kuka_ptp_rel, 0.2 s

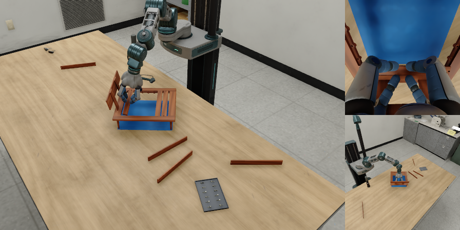R joints -19 -18 52 71 21 51 17, 668 289 852, 19 -14 -97, 98 7 18, 28, tips 0 -25 154, 24 0 154, 0 22 153, -21 0 153. Torso joints 589. Base. Camera 1351 1422 1746, -52 -60 -61, -76 65 0

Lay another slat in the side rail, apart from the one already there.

PTP_REL {A1 -0.43, A2 0.39, A3 1.05, A4 -1.65, A5 0.84, A6 1.15, A7 -0.95}
GRIP(13.4)
